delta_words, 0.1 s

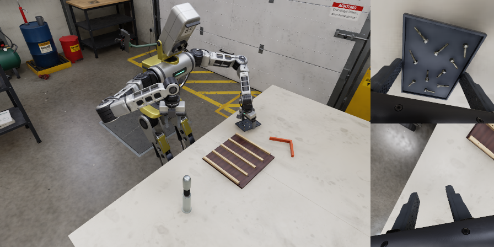R -57 703 851, 0 100 0, 100 0 -1, 44. L 423 987 1216, 23 96 13, -49 0 87, 96. Base. Camera 1011, 0 63 77, 100 0 0

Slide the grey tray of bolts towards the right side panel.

R left 1 L left 4 up 1 near 4 tipleft 1 close 10
